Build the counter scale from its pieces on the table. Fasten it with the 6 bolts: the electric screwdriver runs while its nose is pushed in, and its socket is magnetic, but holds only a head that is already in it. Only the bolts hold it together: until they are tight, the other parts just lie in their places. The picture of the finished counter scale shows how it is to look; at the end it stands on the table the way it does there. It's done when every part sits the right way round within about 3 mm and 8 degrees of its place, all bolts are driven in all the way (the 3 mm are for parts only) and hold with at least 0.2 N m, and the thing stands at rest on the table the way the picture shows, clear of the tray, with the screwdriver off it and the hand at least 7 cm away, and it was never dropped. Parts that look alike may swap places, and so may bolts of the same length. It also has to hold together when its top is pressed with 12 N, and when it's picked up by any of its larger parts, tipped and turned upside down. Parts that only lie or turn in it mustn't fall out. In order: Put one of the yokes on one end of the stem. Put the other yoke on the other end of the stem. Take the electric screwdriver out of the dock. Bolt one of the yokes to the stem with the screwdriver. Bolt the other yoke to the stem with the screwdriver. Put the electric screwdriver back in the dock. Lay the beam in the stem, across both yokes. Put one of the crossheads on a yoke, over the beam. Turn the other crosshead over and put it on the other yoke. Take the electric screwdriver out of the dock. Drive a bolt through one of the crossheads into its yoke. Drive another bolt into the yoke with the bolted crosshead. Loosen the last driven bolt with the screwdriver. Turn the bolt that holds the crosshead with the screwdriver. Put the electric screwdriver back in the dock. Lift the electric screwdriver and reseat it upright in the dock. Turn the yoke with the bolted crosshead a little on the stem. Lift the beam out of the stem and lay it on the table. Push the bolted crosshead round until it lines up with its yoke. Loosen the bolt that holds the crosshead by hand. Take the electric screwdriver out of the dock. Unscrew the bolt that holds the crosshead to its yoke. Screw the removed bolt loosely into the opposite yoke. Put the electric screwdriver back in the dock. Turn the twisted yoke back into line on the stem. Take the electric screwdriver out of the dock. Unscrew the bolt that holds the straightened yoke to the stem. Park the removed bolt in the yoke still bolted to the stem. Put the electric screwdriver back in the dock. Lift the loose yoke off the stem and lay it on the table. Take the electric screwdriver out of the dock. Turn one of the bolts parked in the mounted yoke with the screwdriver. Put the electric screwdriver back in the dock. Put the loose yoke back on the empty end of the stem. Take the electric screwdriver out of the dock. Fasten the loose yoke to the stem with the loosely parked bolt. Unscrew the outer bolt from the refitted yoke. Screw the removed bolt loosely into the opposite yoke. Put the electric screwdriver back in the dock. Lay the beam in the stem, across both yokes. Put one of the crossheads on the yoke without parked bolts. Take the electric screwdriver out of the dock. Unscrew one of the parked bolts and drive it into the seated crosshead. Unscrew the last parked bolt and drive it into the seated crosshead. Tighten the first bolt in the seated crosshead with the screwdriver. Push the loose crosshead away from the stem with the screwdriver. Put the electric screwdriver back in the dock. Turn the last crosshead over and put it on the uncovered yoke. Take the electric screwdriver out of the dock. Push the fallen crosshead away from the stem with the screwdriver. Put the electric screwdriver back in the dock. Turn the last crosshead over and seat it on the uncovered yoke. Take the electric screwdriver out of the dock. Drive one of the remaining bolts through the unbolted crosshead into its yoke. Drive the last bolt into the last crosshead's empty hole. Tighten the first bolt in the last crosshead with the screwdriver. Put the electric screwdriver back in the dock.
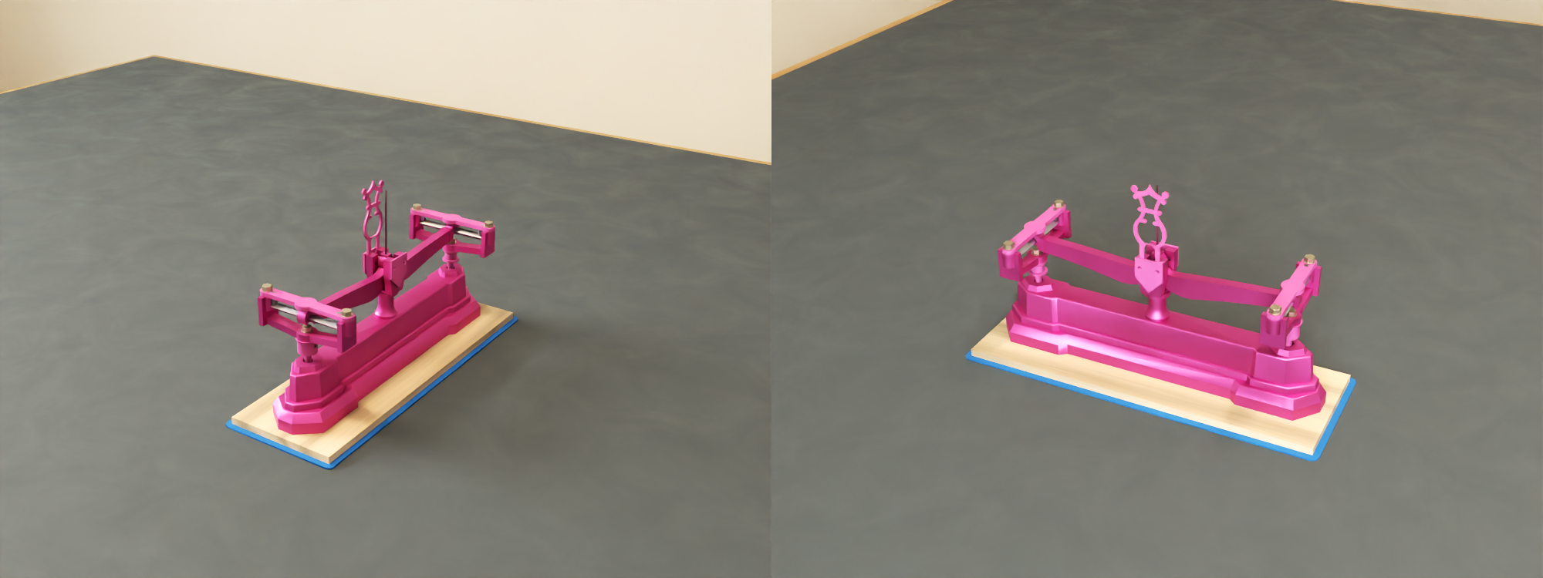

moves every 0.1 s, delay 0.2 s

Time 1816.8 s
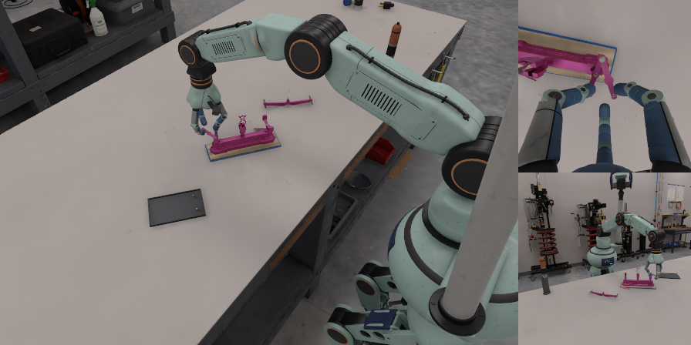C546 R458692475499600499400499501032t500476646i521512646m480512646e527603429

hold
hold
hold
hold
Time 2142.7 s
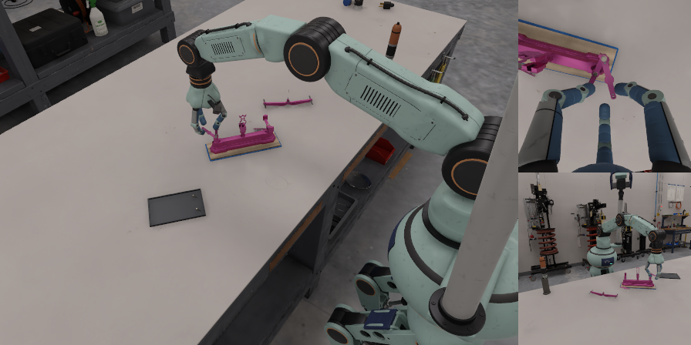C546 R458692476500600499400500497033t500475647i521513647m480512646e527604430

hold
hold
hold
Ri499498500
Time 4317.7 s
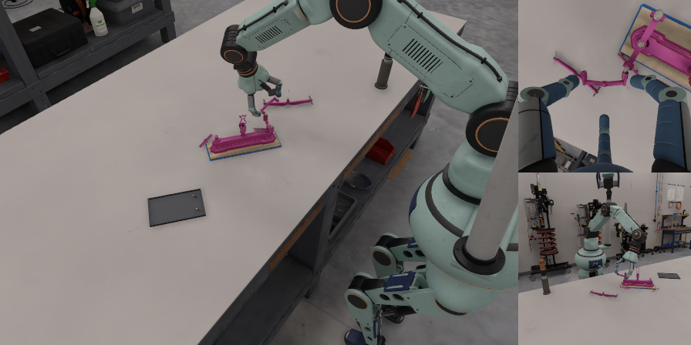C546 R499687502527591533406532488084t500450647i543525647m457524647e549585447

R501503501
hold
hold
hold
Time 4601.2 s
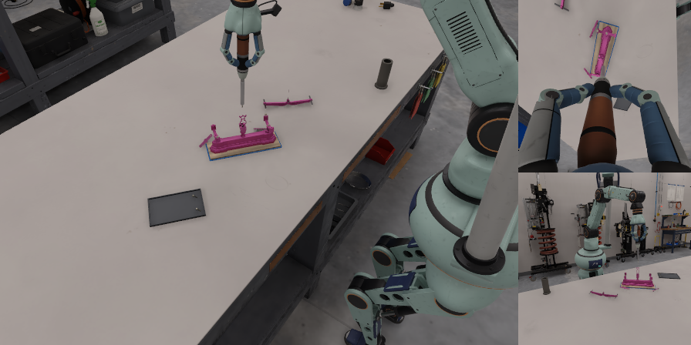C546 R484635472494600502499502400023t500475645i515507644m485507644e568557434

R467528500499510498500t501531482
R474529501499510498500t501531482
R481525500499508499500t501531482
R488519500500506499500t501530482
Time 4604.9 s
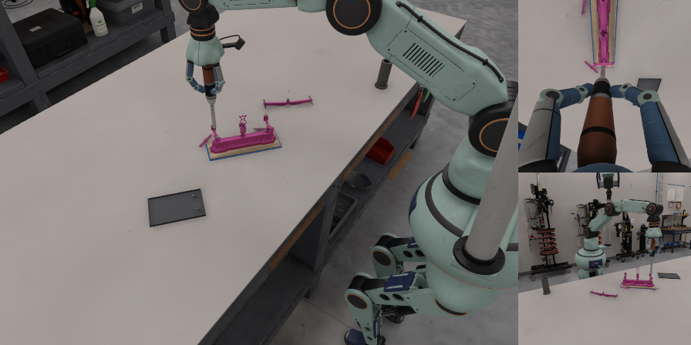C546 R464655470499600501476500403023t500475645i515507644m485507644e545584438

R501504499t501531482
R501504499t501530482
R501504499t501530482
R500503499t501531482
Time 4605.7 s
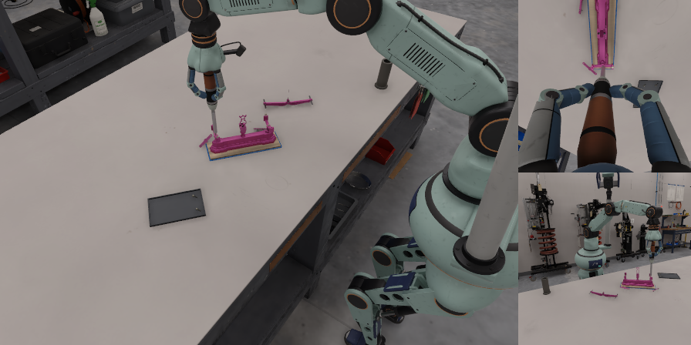C546 R464659470499600501476500403023t500475645i515507644m485507644e545584438

R500499500t501530483
Rt501531482
Rt501531482
Rt501530482
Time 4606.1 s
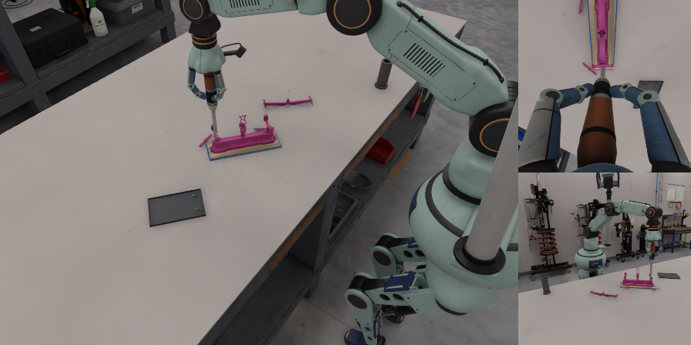C546 R464659470499600501476500403023t500475645i515507644m485507644e545584438

Rt501530483
Rt501531482m521486484
Rt501531482
Rt501531482
Rt501531482
Rt501531482i473477475
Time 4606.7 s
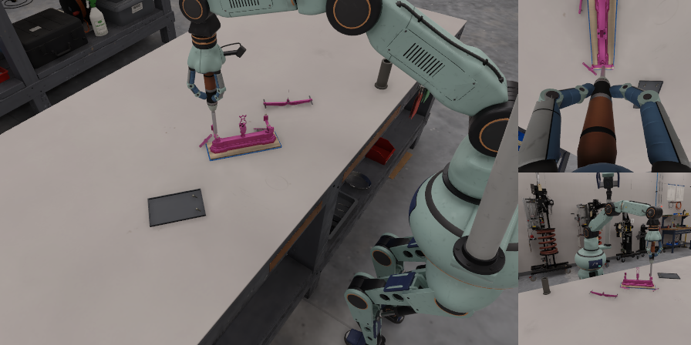C546 R464659470499600501476500403023t500475645i515507644m485507644e545584438

Rt501531482
Rt501530482
Rt501530482
Rt501531482
Rt501531482
Rt501530482
Rt501530482
Rt501531482
Rt501531482
Rt501530482
Rt501530482
Rt501531482
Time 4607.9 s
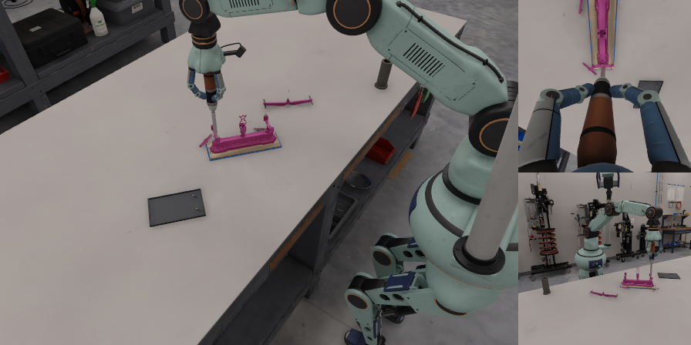C546 R464659470499600501476500403023t500475645i515507644m485507644e545584438

Rt501531482
Rt501530482
R500498500t501530482
R500497500t501531482
R500497501t501531482
R500499502t501530482
Rt501530482
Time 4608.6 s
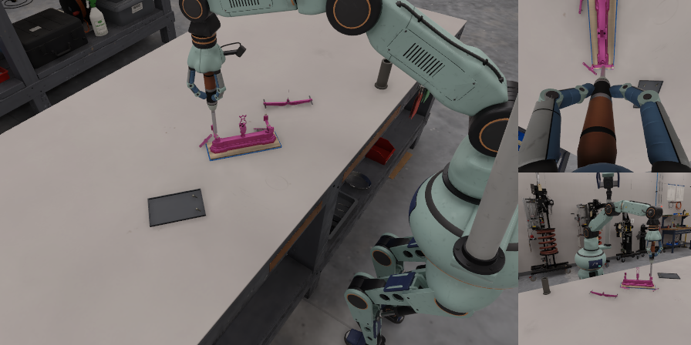C546 R464659470499600501476500403023t500475645i515507644m485507644e545584438

R500501500t501531482m522486484
R500502500t501531482
R501502500t501530482
R501502500t501530482
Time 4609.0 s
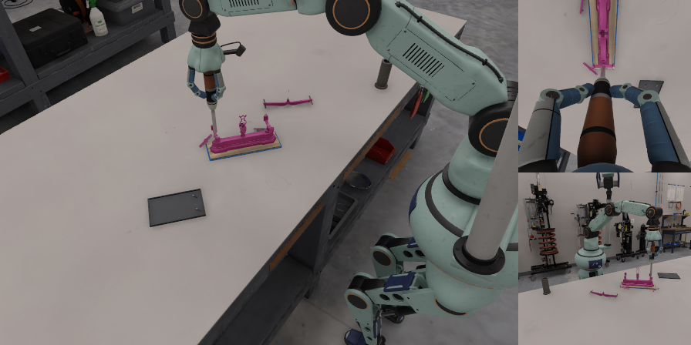C546 R464660470499600501476500403023t500475645i515507644m485507644e545584439

R500502500t501531482
R500502500t501531482
R500502500t501530482
R500499500t501530483
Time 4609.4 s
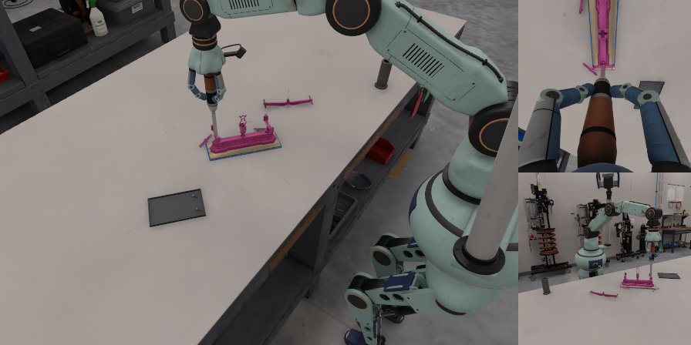C546 R464661470499600501476500403022t500475645i515507644m485507644e545584439

Rt501530483
Rt501531482
Rt501531482
Rt501530483
Rt501530483
Rt501530482
Rt501531482
Rt501531482
Rt501530483
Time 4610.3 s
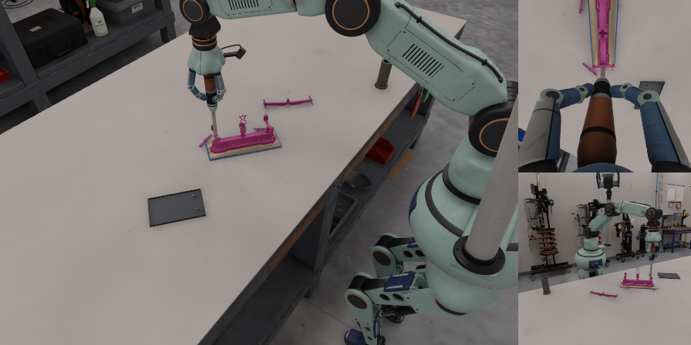C546 R464661470499600501476500403023t500475645i515507644m485507644e545585439

Rt501530483
Rt501530482i472477474
Rt501531482
Rt501531483
Rt501530483
Rt501530483
Rt501530483
Rt501531483
Rt501531483
Rt501530483
Rt501530483
Rt501530483
Rt501531483
Rt501531483
Rt501530483
Rt501530483
R501498499t501530483
R501497499t501531483
R501497500t501530483
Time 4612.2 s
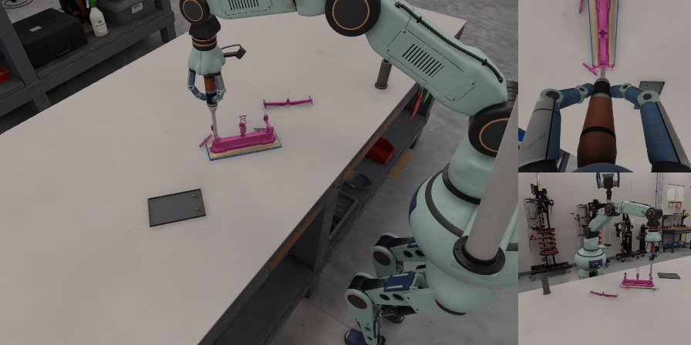C546 R464661470499600501476500403023t500475645i515507644m485507644e545585439

R501498501t501530483
R500500501t501530483
R500502500t501531483
R500502500t501531483
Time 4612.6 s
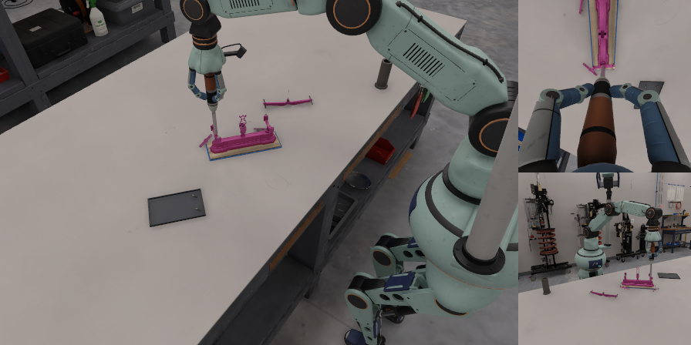C546 R464660470499600501476500403023t500475645i515507644m485507644e545584439

R500501500t501530483
R500499500t501530483
Rt501530483
Rt501531483
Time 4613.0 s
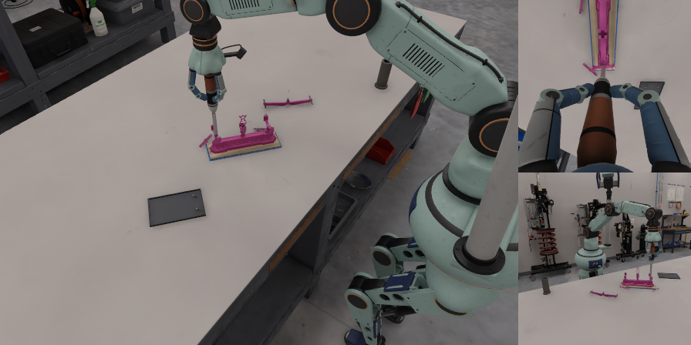C546 R464661470499600501476500403023t500475645i515507644m485507644e545584439

Rt501530483
Rt501530483m522485484
Rt501530483
Rt501530483
Rt501530483
Rt501530483
Rt501530483
Rt501530483
Rt501530483
Rt501530483
Rt501530483
Rt501530483
Rt501530483
Rt501530483
Rt501530483
Rt501530483
Rt501530483
Rt501530483
Rt501530483
Rt501530483
Rt501530483
Rt501530483
R501498500t501530483
R501497500t501530483
R500497500t501530483
R500498500t501530483
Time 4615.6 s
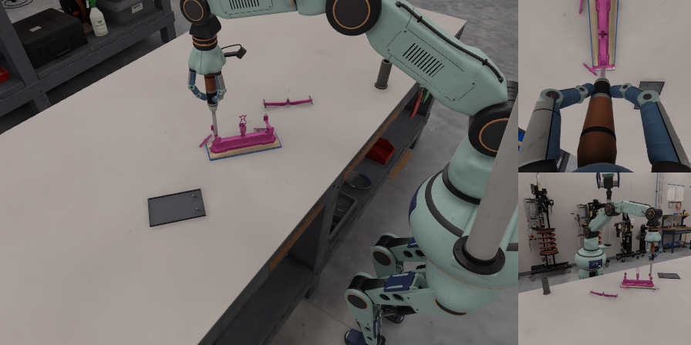C546 R464660470499600501476500403023t500475645i515507644m485507644e545584439

Rt501530483
R500500500t501530483
R500502500t501530483
R500502500t501530483
R500502500t501530483m522485483
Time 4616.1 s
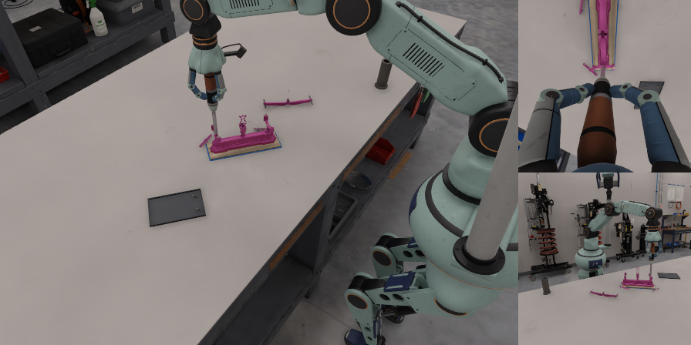C546 R464661470499600501476500403023t500475645i515507644m485507644e545584439

R500499500t501530483
Rt501530483
Rt501530483
Rt501530483
Rt501530483
Rt501530483
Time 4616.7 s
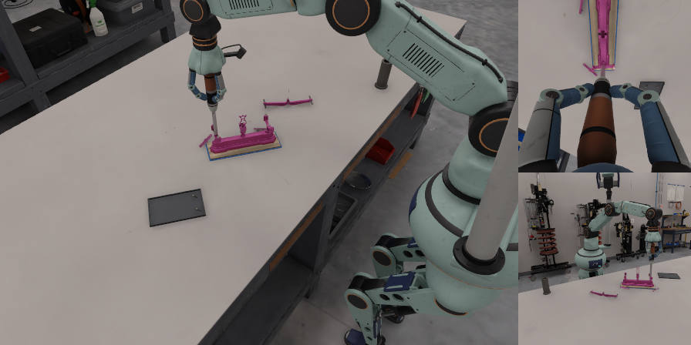C546 R464661470499600501476500403023t500475645i515507644m485507644e545584439

Rt501530483
Rt501530483
Rt501530483
Rt501530483
Rt501530483
Rt501530483
Rt501530483
Rt501530483
Rt501530483
Rt501530483
Rt501530483
Rt501530483
Rt501530483
Rt501530483
Rt501530483
Rt501530483
Rt501530483
Rt501530483
Rt501530483
R501499500t501530483
R501498500t501530483
R501497500t501530483
Rt501530483
Rt501530483
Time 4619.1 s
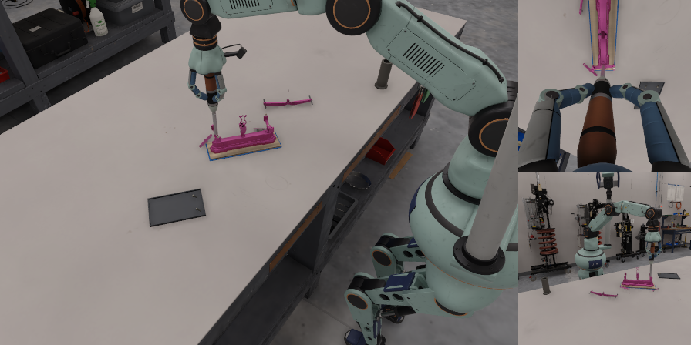C546 R464661470499600501476500403023t500475645i515507644m485507644e545584439

R500501500t501530483
R500502500t501530483
R501502501t501530483
R501502501t501530483
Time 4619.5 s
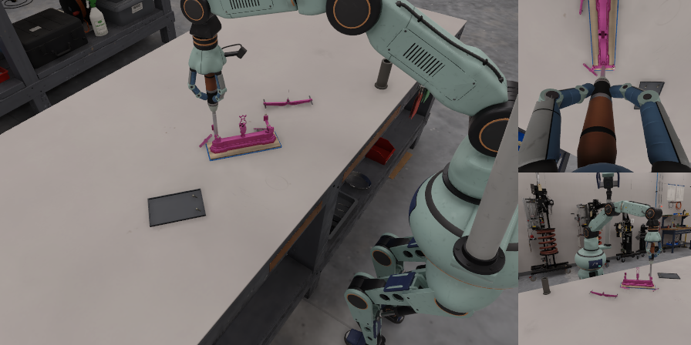C546 R464661470499600501476500403023t500475645i515507644m485507644e545584439

R500499500t501530483
Rt501530483
Rt501530483
Rt501530483
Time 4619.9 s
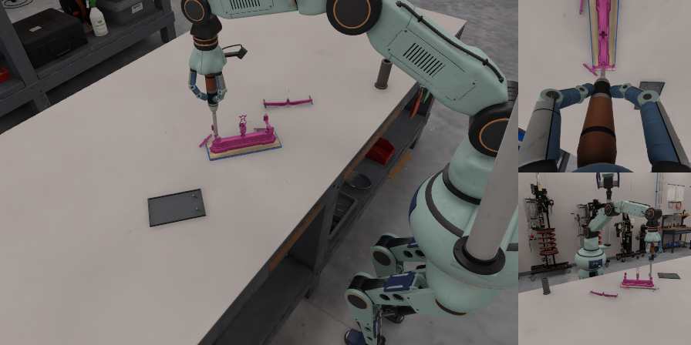C546 R464661471499600500476500403022t500475645i515507644m485507644e545584439

Rt501530483
Rt501530483
Rt501530483
Rt501530483
Rt501530483
Rt501530483
Rt501530483
Rt501530483
Rt501530483
Rt501530483
Rt501530483
Rt501530483
Rt501530483
Rt501530483
Rt501530483
Rt501530483
Rt501530483
Rt501530483
Rt501530483
Rt501530483
Rt501530483
Rt501530483
Rt501530483
Rt501530483
Rt501530483
Rt501530483
Rt501530483
Rt501530483
Rt501530483
Rt501530483
Rt501530483
Rt501530483
Rt501530483
Rt501530483
Rt501530483
Rt501530483
Rt501530483
Rt501530483
Rt501530483
Rt501530483
Rt501530484
Rt501530484
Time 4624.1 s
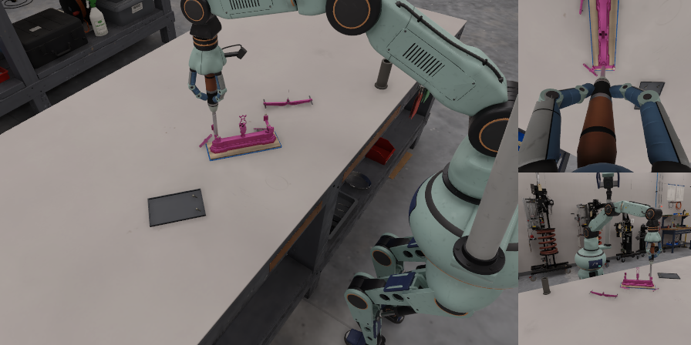C546 R464661471499600501476500403023t500475645i515507644m485507644e545584439

Rt501530483
Rt501530483
Rt501530483
Rt501530483
Rt501530483
Rt501530483
Rt501530483
Rt501530483
Rt501530483
Rt501530483
Rt501530483
Rt501530483
Rt501530483
Rt501530483
Rt501530483
Rt501530483
Rt501530483
Rt501530483
Rt501530483
Rt501530483
Rt501530483
Rt501530483
Rt501530483
Rt501530483
Rt501530483
Rt501530483
Rt501530483
Rt501530483
Rt501530483
Rt501530483
Rt501530483
Rt501530483
Rt501530483
Rt501530483
Rt501530483
Rt501530483
Rt501530483
Rt501530483
Rt501530483
Rt501530483
Rt501530483
Rt501530483
Rt501530483
Rt501530483
Rt501530483
Rt501530483
Rt501530483
Rt501530483
Rt501530483
Rt501530483
Rt501530483m523486482
Rt501530483
Rt501530483
Rt501530483
Rt501530483
Rt501530483
Rt501530483
Rt501530483m522485483
Rt501530483
R501500500t501530483
R501502500t501530483
R500505500t501530483
R500507501t501530484
R500506501t501529484
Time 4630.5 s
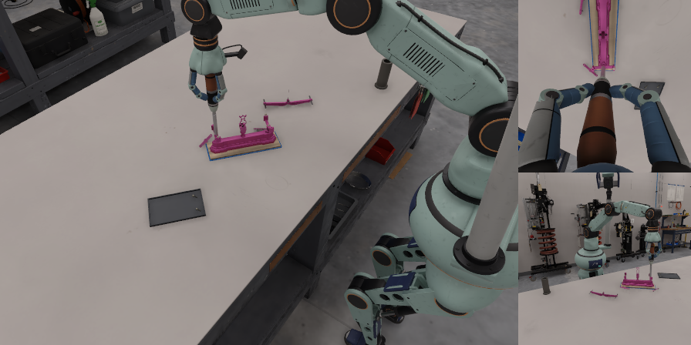C546 R465661471499600501476500403022t500475645i515507644m485507644e545584439

R500505500t501530483
R500505500t501530483
Rt501530484
R500505500t501529484
